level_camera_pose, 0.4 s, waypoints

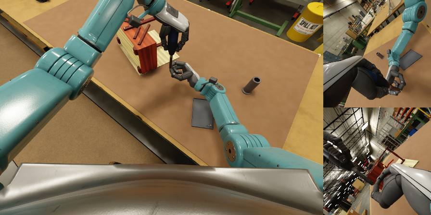R 29 460 420, -98 -16 -9, -9 0 100, 0, tips 19 41 106, 20 54 107, 7 45 63. L 47 342 423, 4 100 9, -100 3 4, 24, tips 18 -17 125, 24 -57 126, 5 -55 125. Base. Camera 1353, 0 89 46, 100 0 0
R507615355402484491491500600000t500500500i500500500m500500500 L512586356504600509400503504024t500500500i500500500m500500500 B500500500

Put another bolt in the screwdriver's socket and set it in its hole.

R507615355402485490490500599000t500506496i501494497m500500501 L512586356504600509400504497009t499480496i498509497m500512493
